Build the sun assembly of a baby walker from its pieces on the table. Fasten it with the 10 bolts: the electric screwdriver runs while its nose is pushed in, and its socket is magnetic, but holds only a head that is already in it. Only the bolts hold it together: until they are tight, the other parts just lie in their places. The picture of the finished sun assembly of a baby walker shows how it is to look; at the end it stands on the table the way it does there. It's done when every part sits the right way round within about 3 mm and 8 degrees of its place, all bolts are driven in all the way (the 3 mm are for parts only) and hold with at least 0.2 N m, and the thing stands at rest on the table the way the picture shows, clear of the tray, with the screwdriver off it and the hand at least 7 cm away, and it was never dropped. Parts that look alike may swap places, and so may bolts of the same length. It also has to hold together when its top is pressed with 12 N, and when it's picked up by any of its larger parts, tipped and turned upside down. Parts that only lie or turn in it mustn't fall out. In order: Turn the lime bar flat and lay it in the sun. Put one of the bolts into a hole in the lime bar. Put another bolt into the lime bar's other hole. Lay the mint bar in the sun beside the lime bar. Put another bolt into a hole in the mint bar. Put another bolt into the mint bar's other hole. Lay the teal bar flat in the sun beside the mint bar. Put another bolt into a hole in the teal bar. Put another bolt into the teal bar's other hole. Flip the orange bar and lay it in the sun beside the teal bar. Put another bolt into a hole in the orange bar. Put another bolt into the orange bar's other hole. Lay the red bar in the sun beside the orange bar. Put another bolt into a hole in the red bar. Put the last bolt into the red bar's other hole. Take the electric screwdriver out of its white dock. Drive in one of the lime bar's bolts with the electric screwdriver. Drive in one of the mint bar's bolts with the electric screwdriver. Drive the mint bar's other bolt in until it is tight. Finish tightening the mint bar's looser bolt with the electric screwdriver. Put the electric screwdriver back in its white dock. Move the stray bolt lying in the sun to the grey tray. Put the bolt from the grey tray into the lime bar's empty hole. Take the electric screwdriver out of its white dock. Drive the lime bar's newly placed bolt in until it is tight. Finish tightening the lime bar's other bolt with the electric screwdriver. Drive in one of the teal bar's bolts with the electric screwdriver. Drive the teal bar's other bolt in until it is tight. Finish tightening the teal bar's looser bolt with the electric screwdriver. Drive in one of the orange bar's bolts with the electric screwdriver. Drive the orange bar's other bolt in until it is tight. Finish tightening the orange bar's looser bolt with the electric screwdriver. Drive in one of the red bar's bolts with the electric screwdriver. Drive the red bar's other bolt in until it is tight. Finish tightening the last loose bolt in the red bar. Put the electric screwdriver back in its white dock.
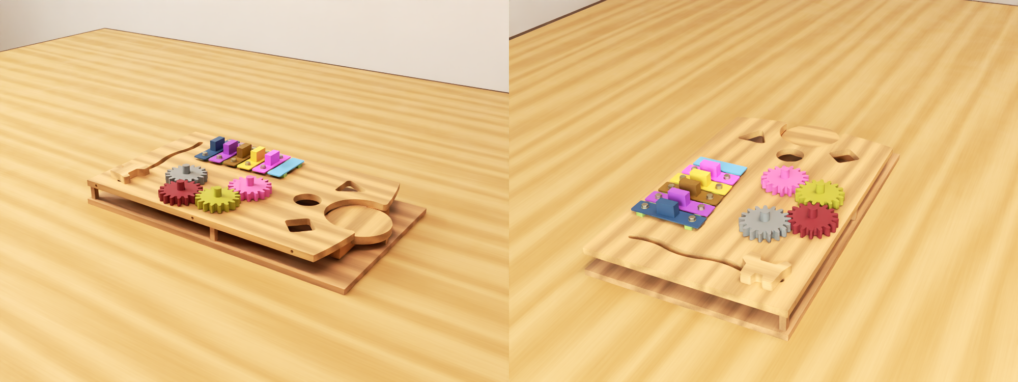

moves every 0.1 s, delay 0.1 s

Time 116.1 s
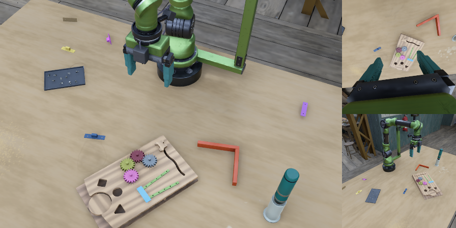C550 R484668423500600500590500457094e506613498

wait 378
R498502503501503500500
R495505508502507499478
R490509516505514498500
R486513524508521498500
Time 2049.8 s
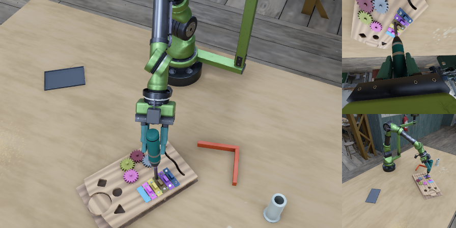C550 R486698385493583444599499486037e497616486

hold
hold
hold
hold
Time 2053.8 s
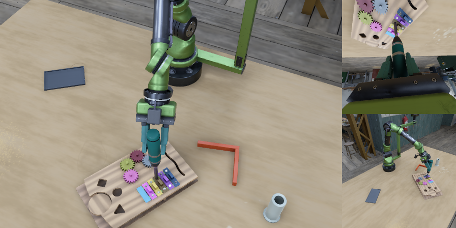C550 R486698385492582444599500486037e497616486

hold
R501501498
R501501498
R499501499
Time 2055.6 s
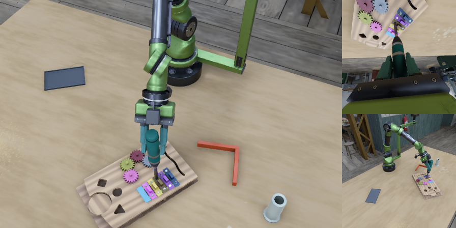C550 R486698384493583445599499486037e496616486

hold
hold
hold
hold
hold
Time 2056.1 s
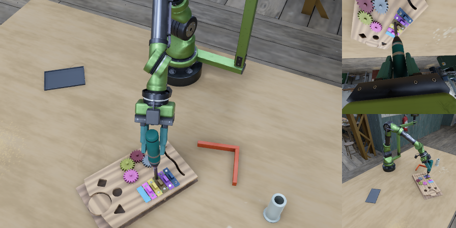C550 R486698384493583445599499486037e496616486

hold
hold
hold
hold
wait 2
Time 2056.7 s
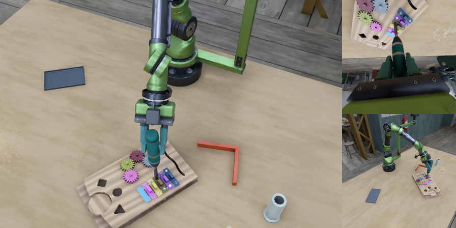C550 R486698384493583445599499486037e496616486

hold
hold
hold
hold
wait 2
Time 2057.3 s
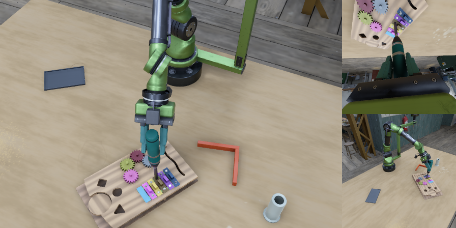C550 R486698384493583445599499486037e496616486

hold
hold
hold
hold
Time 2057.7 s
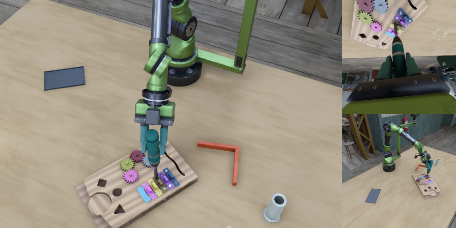C550 R486698384493583445599499486037e496616486

hold
hold
hold
hold
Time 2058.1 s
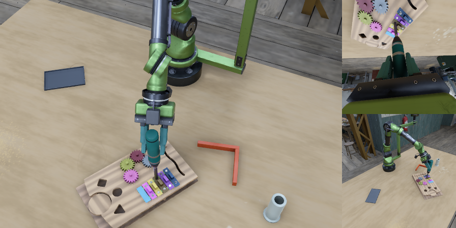C550 R486698384493583445599499486037e496616486

hold
hold
hold
hold
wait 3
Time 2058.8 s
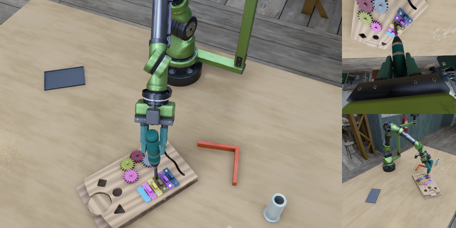C550 R486698384493583445599499486037e496616486

hold
R500501501
R501503502
R501505503
R501505502
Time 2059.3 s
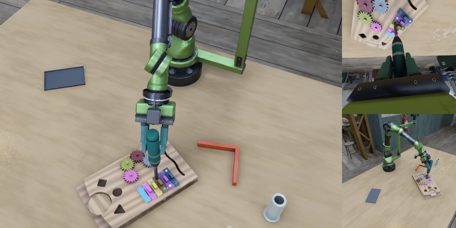C550 R486698385493582444599499486037e496616486

R501506502
hold
R500505501
R500506501
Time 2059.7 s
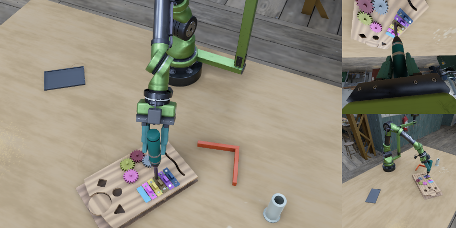C550 R486699385492582443599500486037e497616487

hold
hold
R500506501
R500507501
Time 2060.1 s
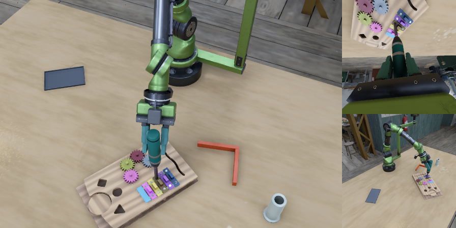C550 R486699385492582443599500486037e497616486

R500508502
hold
hold
hold
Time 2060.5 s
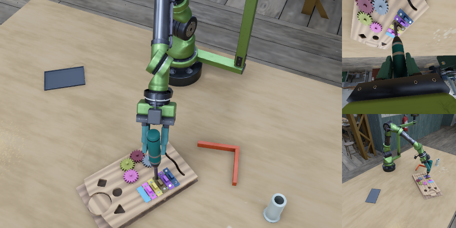C550 R486699385492582443599500486037e497616487

hold
hold
hold
hold
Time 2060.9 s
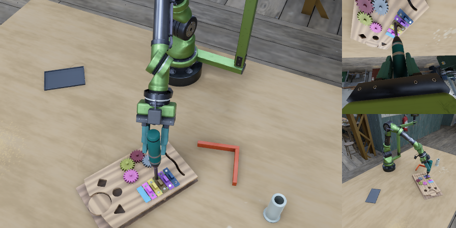C550 R486699385492582443599500486037e497616486

R500507501
hold
hold
hold
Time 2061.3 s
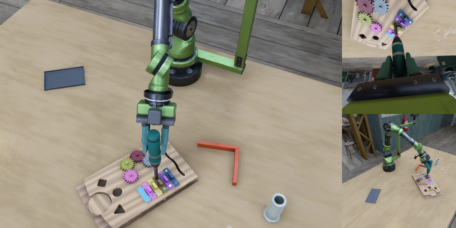C550 R486700385492582443599500486037e497616486

hold
hold
hold
hold
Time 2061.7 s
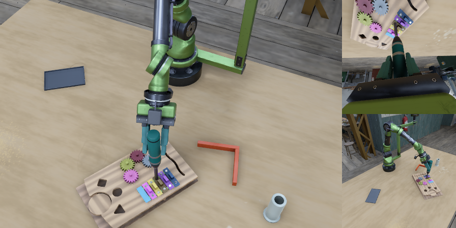C550 R487700385492582443599500487037e497616486

hold
hold
hold
hold
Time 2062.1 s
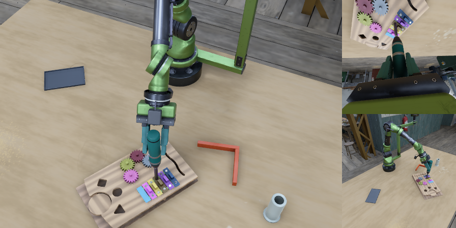C550 R486700385492582443599500486037e497616486

hold
hold
hold
hold
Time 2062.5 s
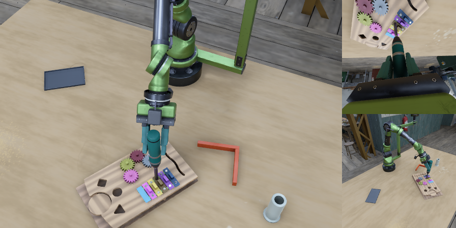C550 R486700385492582443599500486037e497616486

hold
hold
hold
hold
hold
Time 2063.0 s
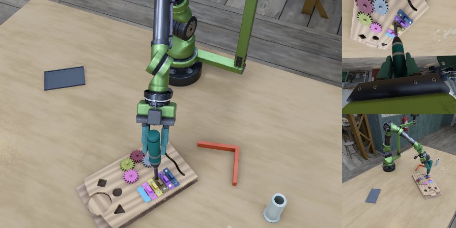C550 R486700385492582443599500486037e497616486

hold
hold
hold
hold
hold
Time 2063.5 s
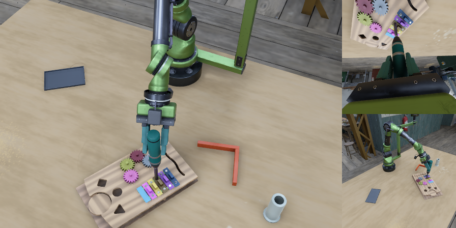C550 R486700385492582443599500486037e497616486

hold
hold
hold
hold
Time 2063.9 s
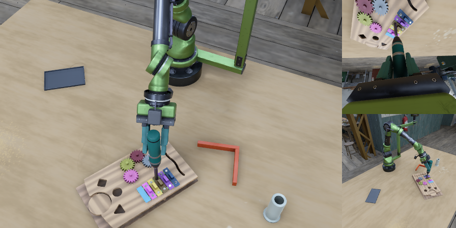C550 R486700385492582443599500486037e497616486

hold
hold
hold
hold
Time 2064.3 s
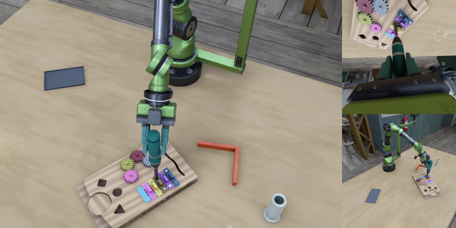C550 R486700385492582443599500486037e497616486

hold
hold
hold
hold
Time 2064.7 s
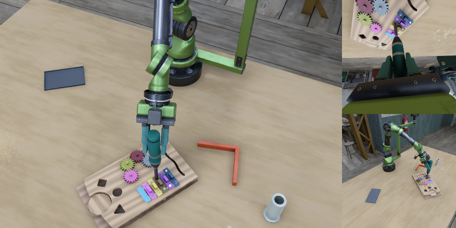C550 R486700385492582443599500486037e497616486

hold
hold
hold
hold
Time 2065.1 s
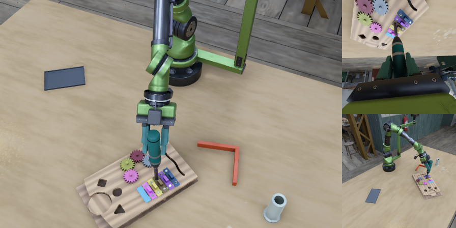C550 R486700385492582443599500486037e497616486

hold
R498503501501501498500
R496500500501501497500
R492500501501501494500
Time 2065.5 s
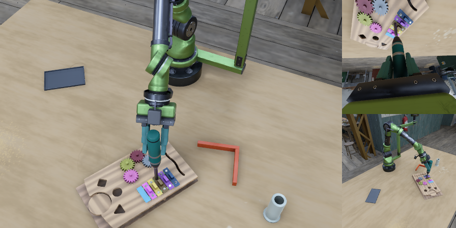C550 R486700385493582443599499486037e497616486

R487502502500500490500
R485503502499500488500
R485505502499500488500
R485506503499500488500
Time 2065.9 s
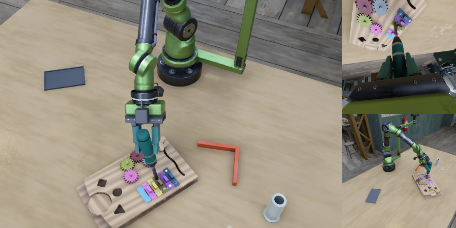C550 R481699386504581442598485486037e490617487

R484507503499501488500
R485507503499501489500e468512503
R486507502499500490500
R490506502500500493500
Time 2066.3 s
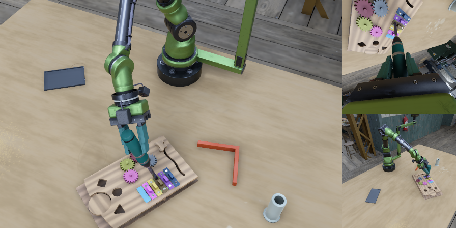C550 R475701387519578440593467486037e477621490

R495504501500500497500
R498502500
hold
R500499500
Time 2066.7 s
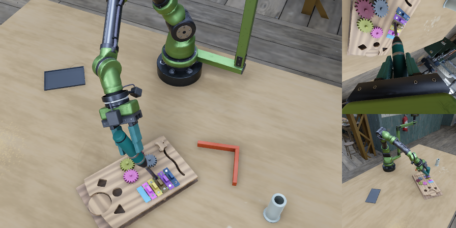C550 R472702387525575439590459486037e471624491

R500498500
R500498500
R500496500
R500494500
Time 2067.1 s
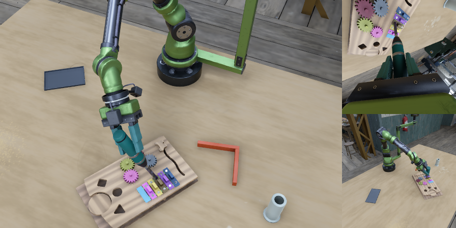C550 R472702387524575439591460486037e471623491

R500492499
R505488498500500503500
R511485496501500508500
R518488494502500513500
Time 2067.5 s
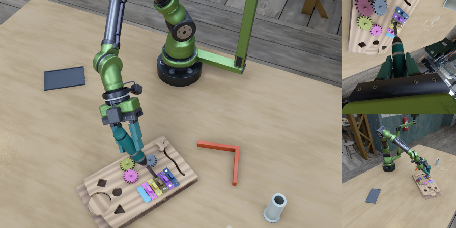C550 R473698387523576440592462486037e474622491

R523491492502500515500
R526495490502500516500
R526498489502499516500
R523499490501499514500
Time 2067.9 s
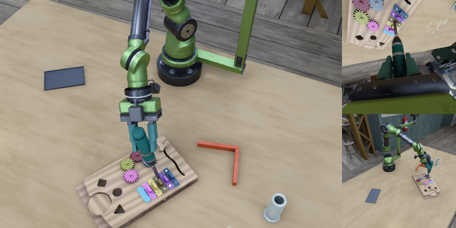C550 R482695383505582443598484485037e489617487

R518501492501500511500
R510501495500500506500
hold
R500499500
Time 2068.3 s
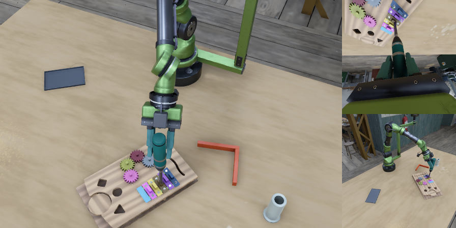C550 R490695380492583444599501486037e496617483

hold
hold
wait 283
R501499499
R504500495
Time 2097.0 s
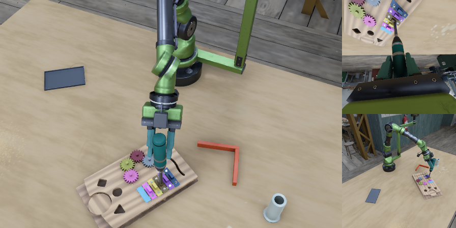C550 R490695379492582444599500486037e496617483

R506502492
R505503493
R503503495
R502503497
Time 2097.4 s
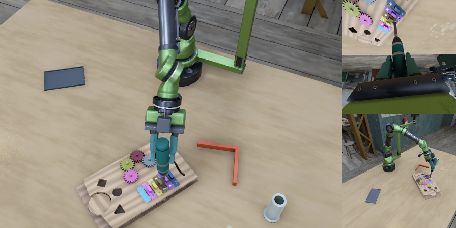C550 R492696377492583444599500486037e496618480

R501502500
R500501501
R500501501
R500502501
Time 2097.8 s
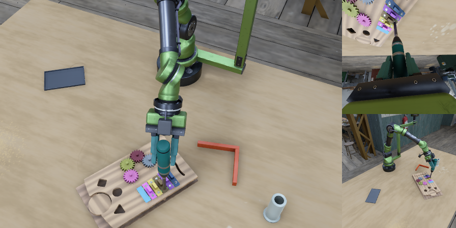C550 R492698376492582444599500486037e496618479

R500503501
R500505500
R500507500
R500507501
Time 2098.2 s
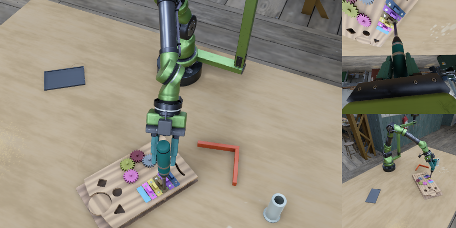C550 R492698376492582444599501486037e496618479

R500507501
R500507501
R501507501
hold
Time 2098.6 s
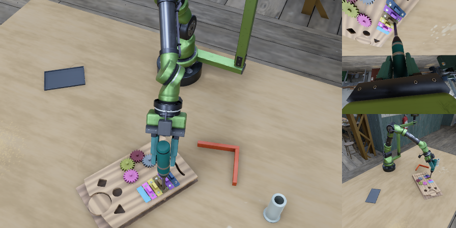C550 R492699376491582444599501486037e496618479

hold
R500508502
hold
hold
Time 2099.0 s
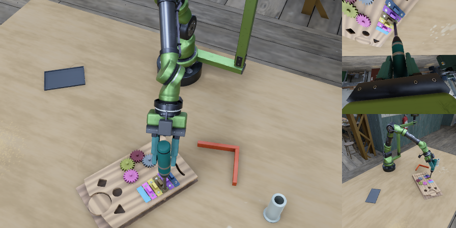C550 R493699376492582443599500486037e496618479

R500509502
hold
hold
hold
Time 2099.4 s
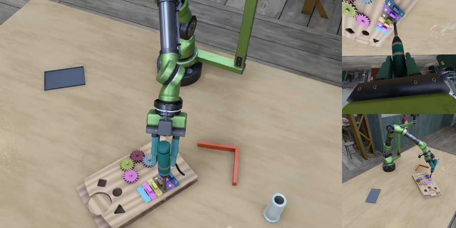C550 R492699376492581442599501486037e496618479

hold
hold
hold
hold
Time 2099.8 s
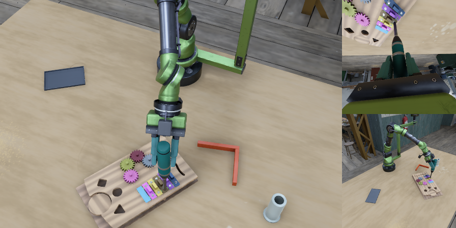C550 R492699376492581442599500486037e496618479

hold
hold
hold
hold
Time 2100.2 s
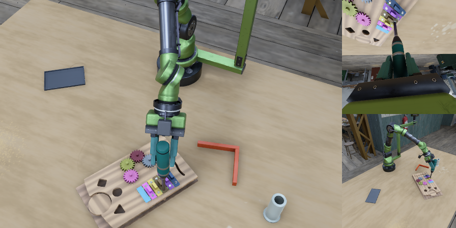C550 R492699376491581442599501486037e496618479

hold
hold
hold
hold
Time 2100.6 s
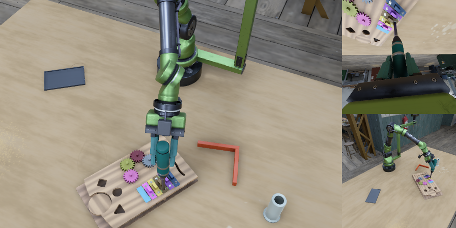C550 R492699376491581443599501486037e496618479

hold
hold
hold
hold
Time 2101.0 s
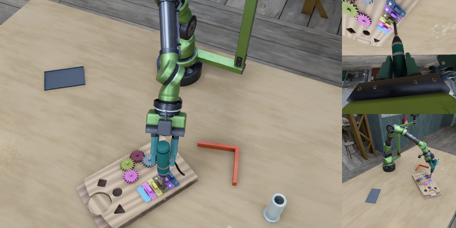C550 R492699376491582443599501486037e496618479

hold
hold
hold
hold
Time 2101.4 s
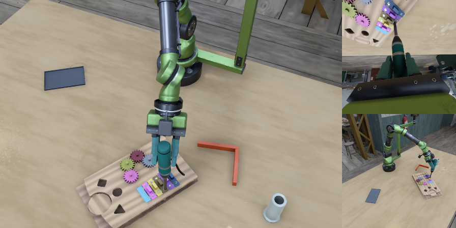C550 R493699376492581442599500486037e496618479

hold
hold
hold
hold
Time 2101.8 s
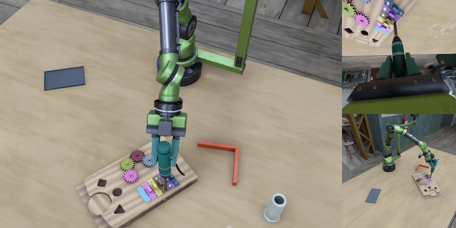C550 R493699376493581442599500487037e496618479

hold
R501508501
R498502502
R499495504
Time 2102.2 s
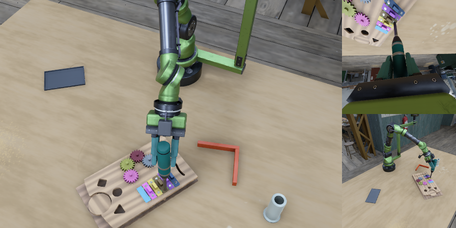C550 R492699376492581442599500486037e496618479

R498491505
R493490506
R494492506
R495496506
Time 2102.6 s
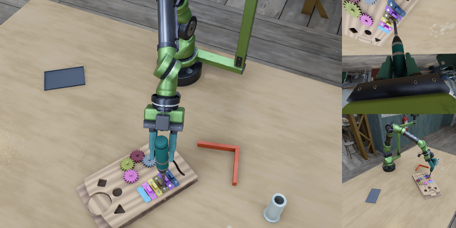C550 R491696378492582444599500486037e496617482

hold
R499499501
hold
hold
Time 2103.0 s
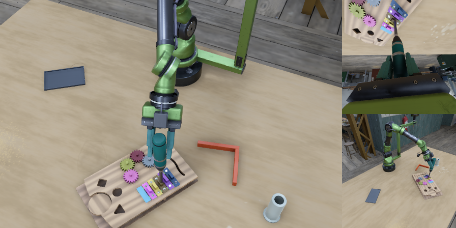C550 R490695380492583444599500486037e496617483

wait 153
R501499498
R503500494
R505502492
R505503492
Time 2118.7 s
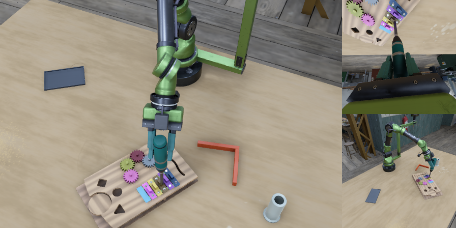C550 R491695378492583444599500486037e496617482

R504503494
R502503497
R500503500
R500502501
